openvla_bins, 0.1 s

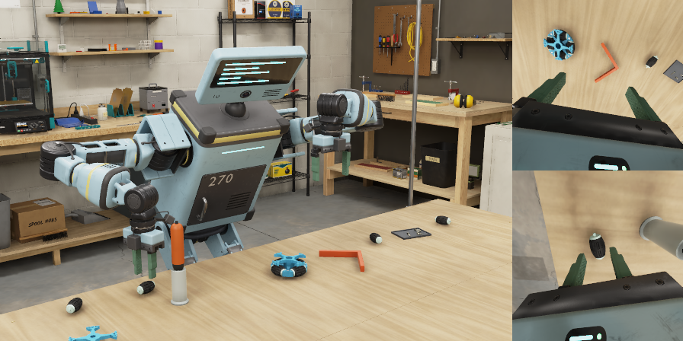R -304 277 1711, 1 97 22, 81 12 -57, 44. L 225 11 1879, 1 97 22, 80 -14 58, 110. Base. Camera 707, -1 -98 -22

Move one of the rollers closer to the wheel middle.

128 130 128 128 128 128 101 128 128 128 128 128 128 255 128 128 128
